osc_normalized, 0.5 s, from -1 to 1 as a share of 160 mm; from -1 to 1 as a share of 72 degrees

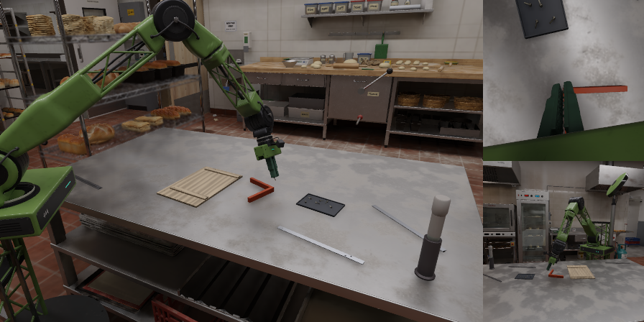R 954 93 61, 19 -37 -91, -73 -67 12, 5. Base. Camera 652 -1007 601, 14 92 -38, 99 -16 -3

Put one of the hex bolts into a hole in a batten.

[-0.449, 0.535, 0.035, 0.187, 0.159, 0.123, 1.00, 0.000, 0.000, 0.000]
